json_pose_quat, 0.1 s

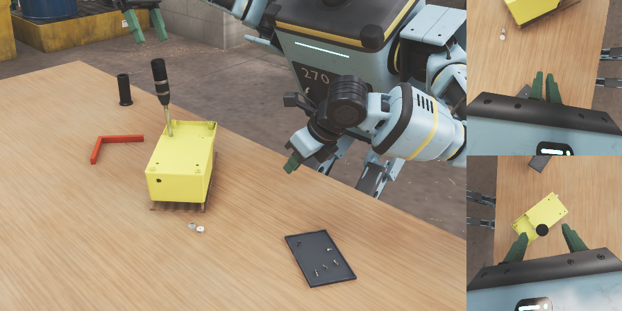R 565 -200 362, 3 51 -86, 96 23 17, 68. L 500 177 155, 0 -51 -86, -100 0 0, 8. Base. Camera 1160 668 656, -61 -61 -51, -71 70 0
{"right": {"position": [0.565, -0.200, 0.362], "rotation": [0.149, -0.580, -0.770, -0.222], "gripper": 0.068}, "left": {"position": [0.500, 0.177, 0.155], "rotation": [0.188, 0.681, -0.682, 0.189], "gripper": 0.008}, "base": [0.000, 0.000, 0.000]}

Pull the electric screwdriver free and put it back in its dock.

{"right": {"position": [0.565, -0.202, 0.355], "rotation": [0.165, -0.673, -0.701, -0.168]}, "left": {"position": [0.500, 0.178, 0.154], "rotation": [0.187, 0.682, -0.682, 0.189], "gripper": 0.009}}
